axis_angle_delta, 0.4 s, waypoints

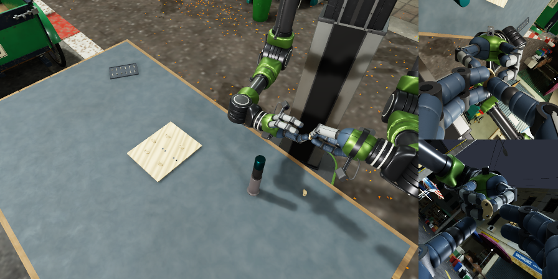R 534 -33 391, 44 69 57, 19 -69 69, 24, tips 0 -21 146, 12 20 147, -12 20 147. L 559 9 423, -43 -70 -57, 19 -69 69, 0, tips 0 7 144, 12 -8 145, -12 -7 145. Base. Camera 1097 -28 992, -56 -28 -78, -44 90 0

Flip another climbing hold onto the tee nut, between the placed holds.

right position: 1.0 1.9 1.6; rotation: 0.62 0.37 0.69 0.7; gripper: 2.0; thumb: 0.0 0.2 0.0; index: 0.0 -0.2 0.0; middle: 0.0 -0.2 0.0
left position: 0.0 0.0 0.0; thumb: 0.0 -0.4 -0.2; index: 0.0 0.4 -0.2; middle: 0.0 0.4 -0.2
base: 0.0 0.0 0.0
